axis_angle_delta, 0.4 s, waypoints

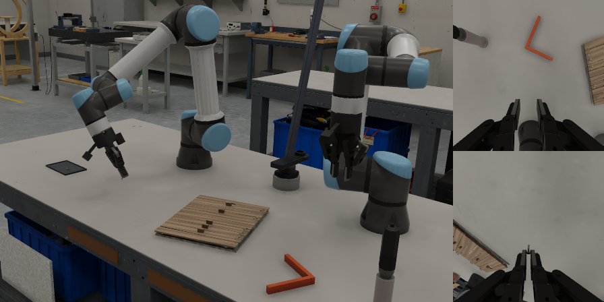R 488 -346 95, -23 42 -88, -40 -86 -30, 6. L 399 432 271, 1 1 -100, 0 -100 -1, 28. Camera 1555 1042 698, -72 -62 -29, -66 75 3

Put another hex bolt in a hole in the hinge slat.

right position: 1.2 16.3 0.4; rotation: 0.47 0.84 0.29 15.1; gripper: 0.0
left position: 0.0 0.0 0.0; rotation: -0.89 -0.45 -0.09 0.1
